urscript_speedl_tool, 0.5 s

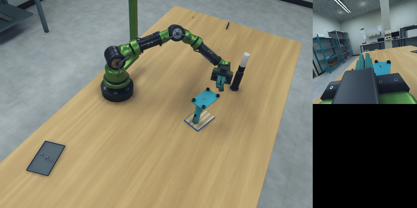R 316 760 827, -31 -26 -91, -95 1 32, 6. Camera 1724, 3 74 68, 100 -4 0

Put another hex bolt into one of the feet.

speedl(in_tool([-0.055, -0.007, -0.016, 0.00, 0.03, -0.01]), a=5)
rq_move(255)
